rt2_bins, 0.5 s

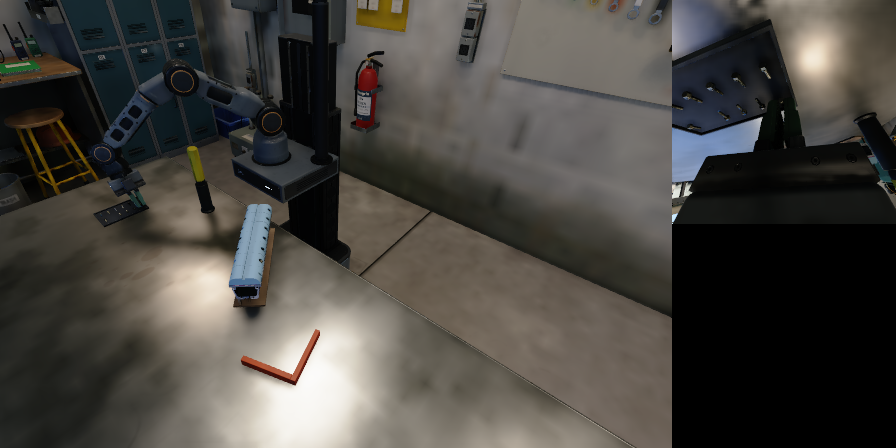R 543 -135 787, -9 35 -93, -99 11 13, 6. Base. Camera 835 1017 1476, -60 -51 -62, -66 75 2

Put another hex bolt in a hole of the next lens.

0 121 169 177 103 129 147 255 128 128 128
